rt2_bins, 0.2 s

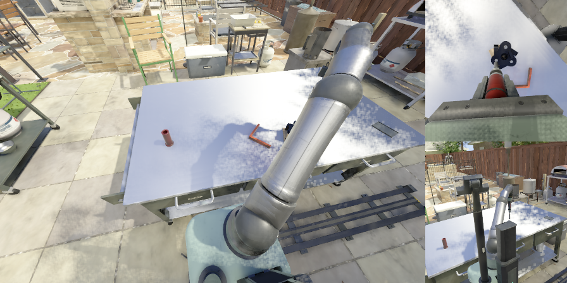R 464 -488 269, -1 1 -100, -69 73 1, 33. Base. Head -13 52. Camera 6 132 652, 60 -14 -78, -23 -97 0

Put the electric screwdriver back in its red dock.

0 128 128 133 128 128 128 200 128 128 128 128 128
